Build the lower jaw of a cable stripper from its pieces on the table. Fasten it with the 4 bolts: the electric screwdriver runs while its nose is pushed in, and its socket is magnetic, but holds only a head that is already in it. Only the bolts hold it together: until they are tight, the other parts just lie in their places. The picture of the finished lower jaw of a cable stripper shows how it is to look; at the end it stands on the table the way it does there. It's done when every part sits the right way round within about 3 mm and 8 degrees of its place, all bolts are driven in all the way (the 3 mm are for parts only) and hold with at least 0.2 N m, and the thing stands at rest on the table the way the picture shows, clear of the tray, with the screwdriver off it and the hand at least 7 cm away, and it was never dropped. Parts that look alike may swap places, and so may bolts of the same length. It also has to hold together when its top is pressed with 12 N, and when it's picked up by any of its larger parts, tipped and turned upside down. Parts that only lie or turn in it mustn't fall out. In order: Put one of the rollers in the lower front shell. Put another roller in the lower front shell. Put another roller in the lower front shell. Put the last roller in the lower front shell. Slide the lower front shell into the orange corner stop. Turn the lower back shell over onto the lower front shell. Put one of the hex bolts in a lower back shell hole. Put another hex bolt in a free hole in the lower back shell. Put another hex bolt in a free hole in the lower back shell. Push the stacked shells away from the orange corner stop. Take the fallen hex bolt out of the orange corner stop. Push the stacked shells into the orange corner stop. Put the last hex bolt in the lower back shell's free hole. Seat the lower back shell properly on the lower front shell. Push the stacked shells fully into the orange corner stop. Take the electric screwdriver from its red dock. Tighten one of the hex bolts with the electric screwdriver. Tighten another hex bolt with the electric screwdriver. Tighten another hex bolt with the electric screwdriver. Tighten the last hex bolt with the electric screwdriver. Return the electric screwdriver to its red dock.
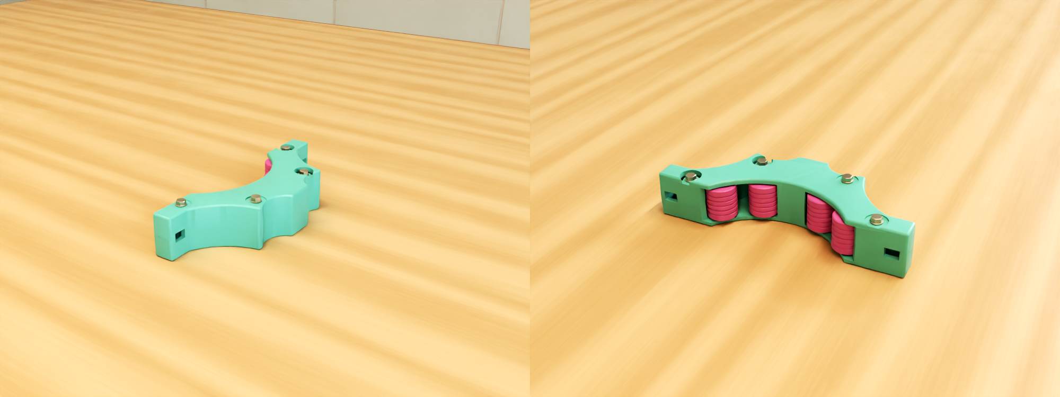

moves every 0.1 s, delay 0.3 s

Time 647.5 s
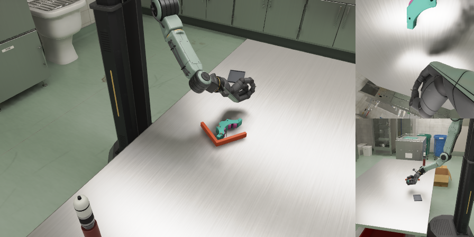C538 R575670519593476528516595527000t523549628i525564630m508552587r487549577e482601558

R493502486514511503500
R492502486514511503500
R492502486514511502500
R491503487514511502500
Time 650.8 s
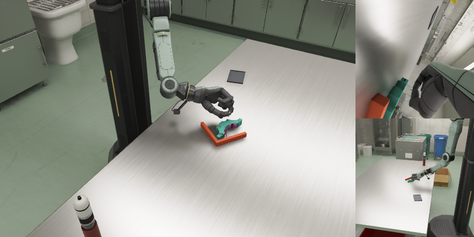C538 R546681483567529431572498569000t523549628i525564630m508552587r487549577e476601560

R500501500
hold
hold
hold
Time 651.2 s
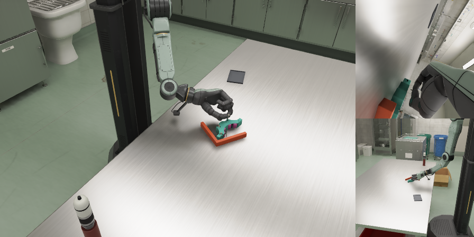C538 R545683483566530431573497568000t523549628i525564630m508552587r487549577e476601559

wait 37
R500502500498499500500
R499505500495498501500
R499505500496498501500
R500502500
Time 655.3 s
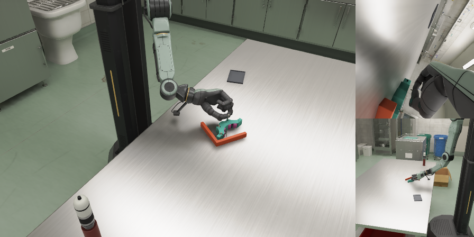C538 R546683483566529431573497569000t523549628i525564630m508552587r487549577e476601559

hold
hold
hold
hold
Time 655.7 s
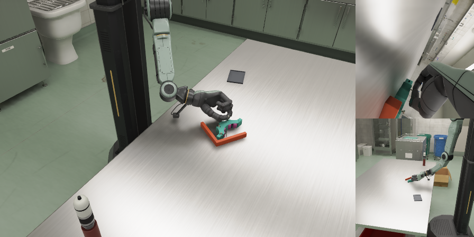C538 R545684483568527431571501570000t523549628i525564630m508552587r487549577e476601556

hold
hold
hold
R500500500499500500500
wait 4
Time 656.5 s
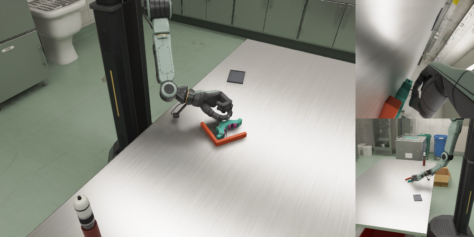C538 R545684483568526431571502570000t523549628i525564630m508552587r487549577e476601556

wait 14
R500500501499502500500
R500501501498503501500
hold
hold
hold
hold
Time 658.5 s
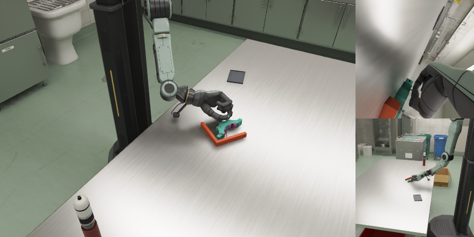C538 R545685483566526429573503568000t523549628i525564630m508552587r487549577e476601559

hold
hold
hold
hold
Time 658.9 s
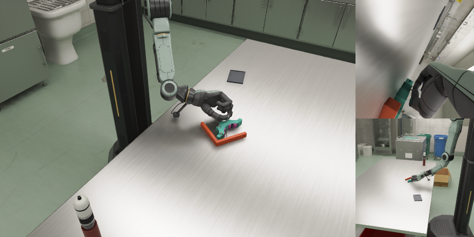C538 R545685483565526429573503568000t523549628i525564630m508552587r487549577e476601559

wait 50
R500501500
hold
R500501500
hold
hold
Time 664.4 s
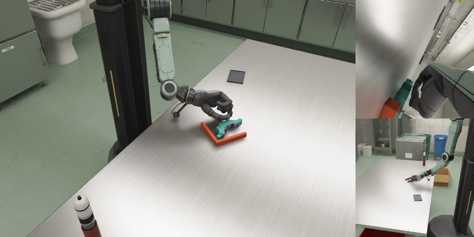C538 R545685483565526429573503568000t523549628i525564630m508552587r487549577e476601558

hold
hold
hold
hold
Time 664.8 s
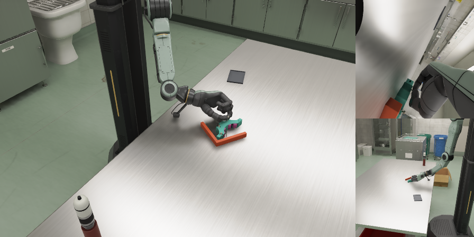C538 R545685483565526429573503568000t523548628i525564630m508552587r487549577e476601558

hold
hold
hold
hold
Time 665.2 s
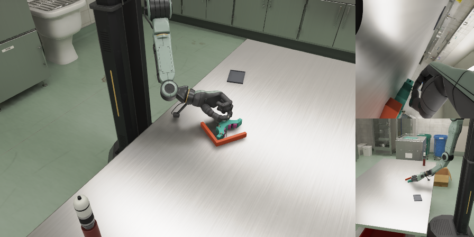C538 R545685483565526429573503568000t523548628i525564630m508552587r487549577e476601558

hold
Rt500501500
hold
hold
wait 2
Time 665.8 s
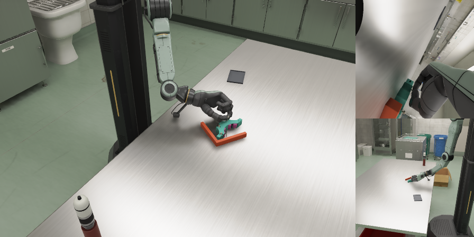C538 R545685483565526429573503568000t522548628i525564631m508552587r487549577e476601558

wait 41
Ri499500500
Ri499500500
Rt500499500i501500500
Ri500501500
Rt500498500
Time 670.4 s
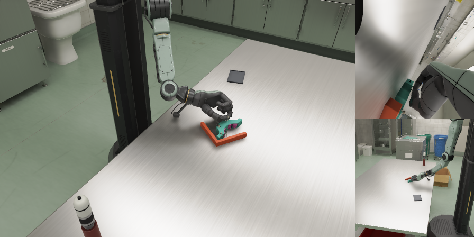C538 R545685483565526429573503568000t522548629i525564631m508552587r487549577e476601558

Rt500495500i499505500m500500501r500500501
Rt500493500i499507500m500500502r500500502
Rt500491500i499510500r500500502
Rt500490501i499510500r500500502
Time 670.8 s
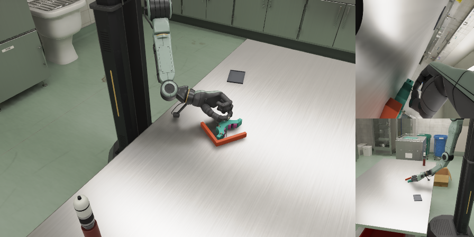C538 R545685483565526429573503568000t522546629i525566631m508552587r487549577e476601558

Rt500490501i498511500m500500501
Rt500489500i498510500
Rt500491499i499510500
Rt500493499
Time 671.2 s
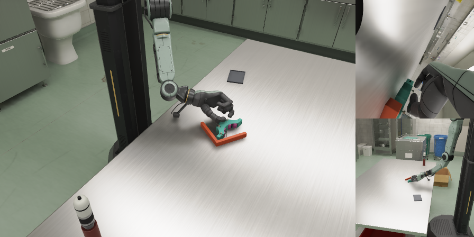C538 R545685483565526429573503568010t522535629i524578631m508552589r487549579e476601558

hold
hold
hold
hold
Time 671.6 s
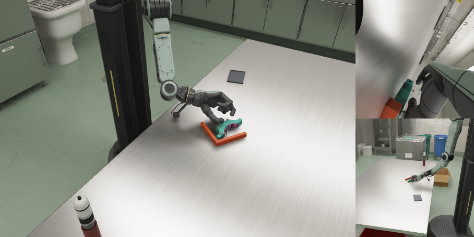C538 R545685483565526429573503568028t522524628i522589631m508552589r487549580e476601558

hold
hold
hold
hold
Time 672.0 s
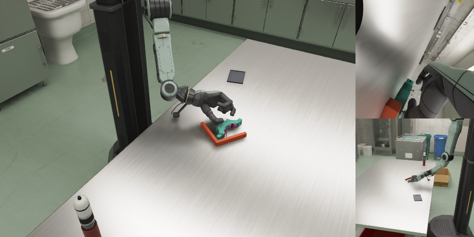C538 R545685483565526429573503568028t522523628i522589631m508552589r487549580e476601558

hold
hold
hold
hold
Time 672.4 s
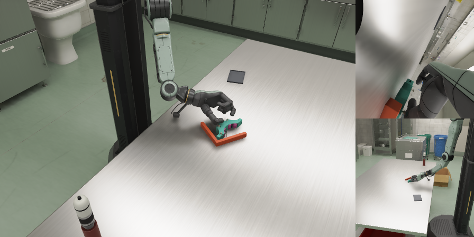C538 R545685483565526429573503568028t522523628i522589631m508552589r487549580e476601558

hold
hold
hold
hold
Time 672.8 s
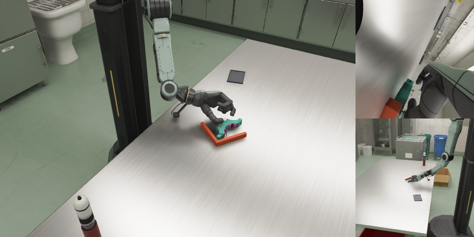C538 R545685483565526429573503568028t522523628i522589631m508552589r487549580e476601558

hold
hold
hold
hold
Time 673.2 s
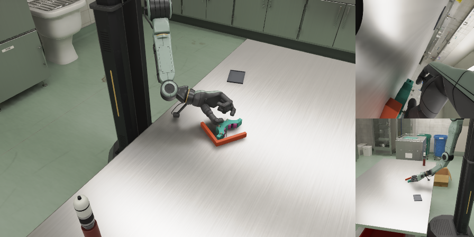C538 R545685483565526429573503568028t522523628i522589631m508552589r487549580e476601558

hold
hold
hold
hold
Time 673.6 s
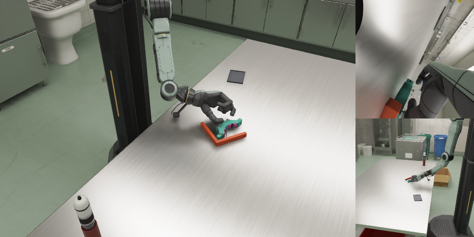C538 R545685483565526429573503568028t522523628i522589631m508552589r487549580e476601558

hold
hold
hold
hold
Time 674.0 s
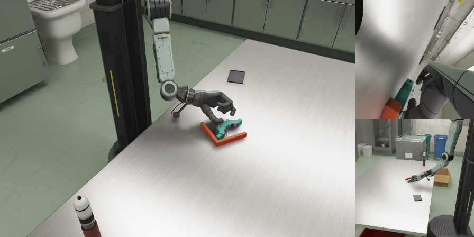C538 R545685483565526429573503568028t522523628i522589631m508552589r487549580e476601558

hold
hold
hold
hold
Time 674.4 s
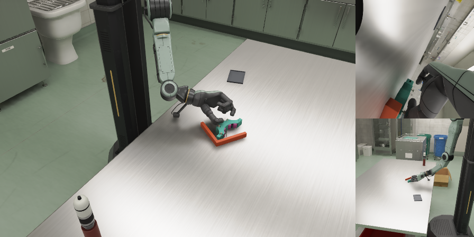C538 R545685483565526429573503568028t522523628i522589631m508552589r487549580e476601558

hold
hold
hold
hold
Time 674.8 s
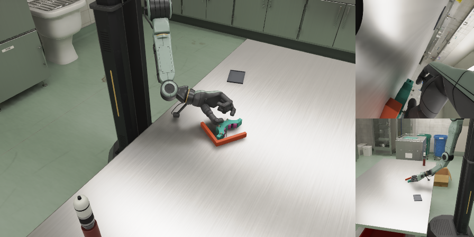C538 R545685483565526429573503568028t522523628i522589631m508552589r487549580e476601558

hold
hold
hold
hold
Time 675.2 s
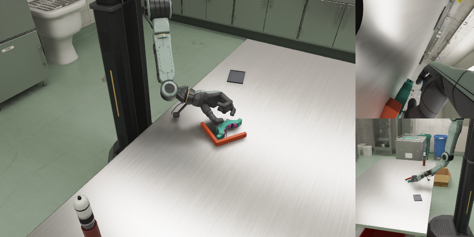C538 R545685483565526429573503568028t522523628i522589631m508552589r487549580e476601558

hold
hold
hold
hold
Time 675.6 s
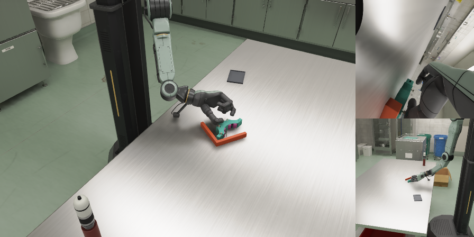C538 R545685483565526429573503568028t522523628i522589631m508552589r487549580e476601558

hold
hold
hold
hold
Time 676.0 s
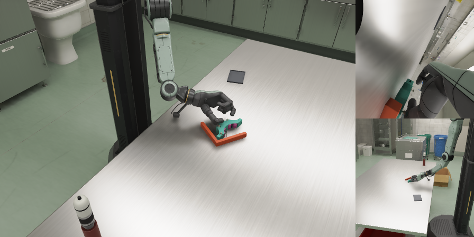C538 R545685483565526429573503568028t522523628i522589631m508552589r487549580e476601558

hold
hold
hold
hold
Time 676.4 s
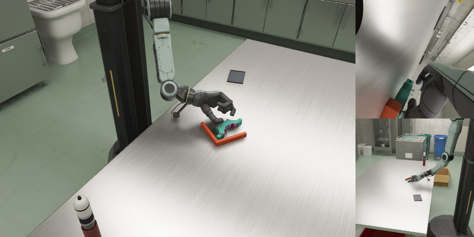C538 R545685483565526429573503568028t522523628i522589631m508552589r487549580e476601558

hold
hold
hold
hold
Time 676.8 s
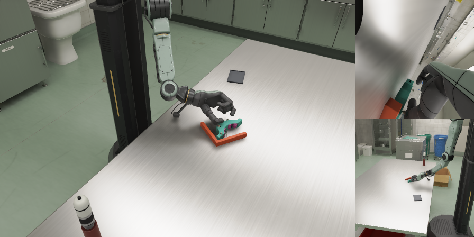C538 R545685483565526429573503568028t522523628i522589631m508552589r487549580e476601558

hold
hold
hold
hold
